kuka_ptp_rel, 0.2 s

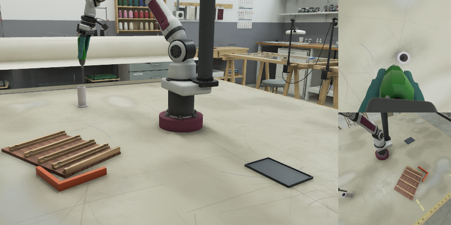R joints 61 31 75 -12 71 -44, 274 -436 246, 21 -16 -97, -62 -78 -1, 29. Camera 574 1058 379, -43 -87 -26, -90 44 0

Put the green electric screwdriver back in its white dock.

PTP_REL {A1 1.05, A2 4.97, A3 -6.73, A4 -1.01, A5 2.80, A6 -1.30}
GRIP(0.0)
